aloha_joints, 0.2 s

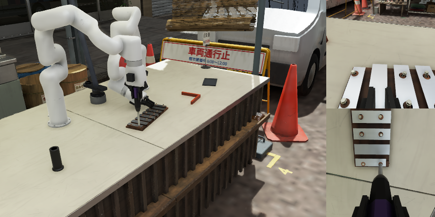R joints 27 0 -1 121 0 58 -77, 477 -128 200, 0 0 -100, 97 23 0, 28. L joints 76 21 -6 148 -89 65 168, 359 92 41, 90 24 -37, 26 -96 0, 13. Camera 1492 -1143 757, -58 70 -41, 78 63 -3
[1.329, 0.361, -0.107, 2.591, -1.561, 1.142, 2.937, 0.15, 0.467, 0.009, -0.015, 2.115, -0.001, 1.016, -1.346, 0.32]

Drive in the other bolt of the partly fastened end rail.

[1.321, 0.374, -0.109, 2.591, -1.577, 1.120, 2.949, 0.15, 0.466, 0.012, -0.015, 2.129, 0.000, 0.998, -1.347, 0.00]
